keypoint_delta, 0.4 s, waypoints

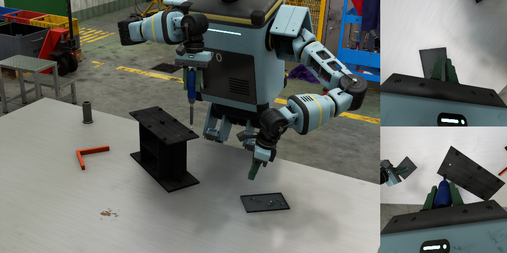R 10 605 1605, -4 99 -13, -96 0 28, 29. L 214 868 1471, -27 96 6, 17 -1 99, 10. Base. Camera 966, 0 42 91, 100 -1 0

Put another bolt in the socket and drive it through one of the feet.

R500499500473501509528501493 L539561497452485472476485464 B500500500
